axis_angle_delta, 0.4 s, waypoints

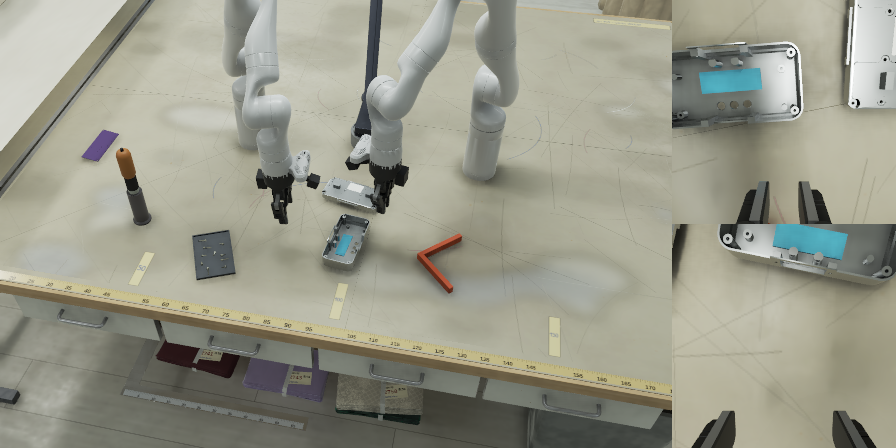R 414 -134 103, -7 5 -100, 99 9 -7, 64. L 372 103 130, 0 0 -100, -98 20 0, 20. Camera 1592 258 1328, -68 -15 -72, -21 98 -1

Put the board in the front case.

right position: 11.6 -11.4 0.4; rotation: 0.17 0.24 0.96 16.0; gripper: 6.5
left position: 0.0 0.0 0.0
